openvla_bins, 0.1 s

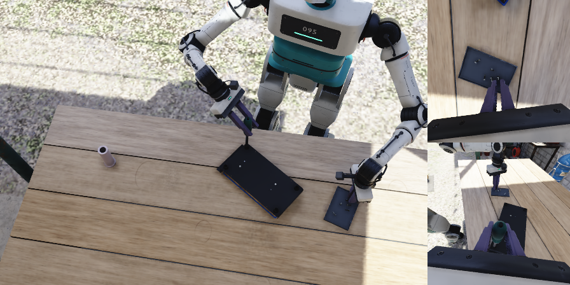R 135 -50 1633, 62 67 41, -56 75 -36, 31. L 516 206 1703, 4 46 89, -5 -89 46, 10. Base. Camera 1661, -4 -45 -89

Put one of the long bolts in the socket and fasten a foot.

128 128 128 128 128 128 41 128 128 128 128 128 128 20 128 128 128
